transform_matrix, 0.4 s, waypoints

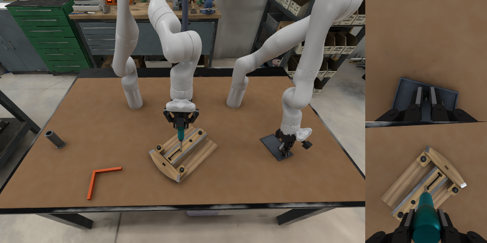R 453 -30 258, 4 -2 -100, -5 -100 1, 34. L 460 504 30, 28 20 -94, 58 -82 0, 10. Camera 879 -33 772, -65 1 -76, 2 100 0
right matrix: 0.998 -0.052 0.041 0.453 -0.051 -0.999 -0.015 -0.030 0.042 0.013 -0.999 0.258; gripper: 0.034
left matrix: 0.766 0.577 0.282 0.460 0.541 -0.817 0.199 0.504 0.345 0.000 -0.938 0.030; gripper: 0.010

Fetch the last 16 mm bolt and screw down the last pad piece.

right matrix: 0.998 -0.053 0.044 0.451 -0.052 -0.999 -0.014 -0.030 0.045 0.012 -0.999 0.257; gripper: 0.000
left matrix: 0.762 0.585 0.278 0.460 0.548 -0.811 0.204 0.504 0.345 -0.003 -0.939 0.030; gripper: 0.005
